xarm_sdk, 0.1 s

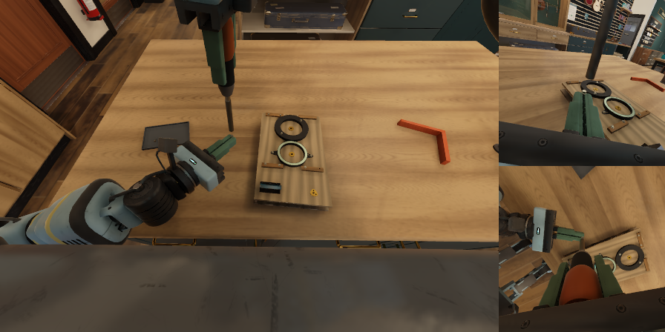R 482 44 294, 1 3 -100, 97 -26 0, 37. L 477 52 116, 77 -63 -9, -63 -77 0, 2. Base. Camera 208 1 451, 51 1 -86, 1 -100 0
right.set_servo_cartesian([481.9, 43.7, 294.3, -180.0, -1.7, 75.1])
right.set_gripper_position(283)
left.set_servo_cartesian([476.8, 51.9, 116.4, -178.7, -84.8, -40.6])
left.set_gripper_position(14)
base.move(0.0, 0.0, 0.0)

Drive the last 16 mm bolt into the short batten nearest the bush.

right.set_servo_cartesian([481.8, 43.6, 295.3, -180.0, -1.7, 75.1])
right.set_gripper_position(3)
left.set_servo_cartesian([476.2, 51.9, 122.4, -178.7, -84.8, -40.6])
left.set_gripper_position(2)
base.move(0.0, -0.1, 0.0)
